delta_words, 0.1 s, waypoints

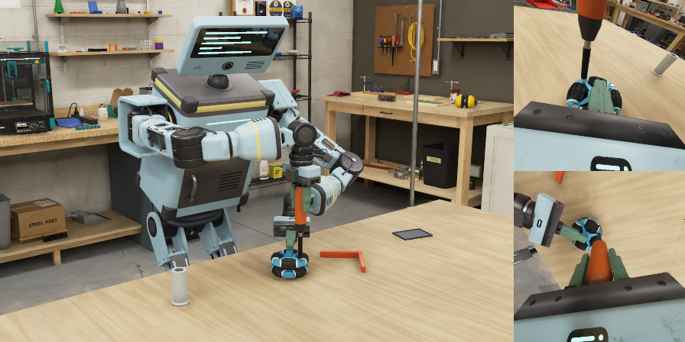R 119 489 1708, -1 100 0, 62 0 -78, 34. L 90 623 1752, -11 29 -95, -99 0 12, 0. Base. Camera 707, 0 22 98, 100 1 0

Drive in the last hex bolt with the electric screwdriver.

R down 9 near 1 tipaway 0 close 34 L down 8 tipaway 1 B500500500
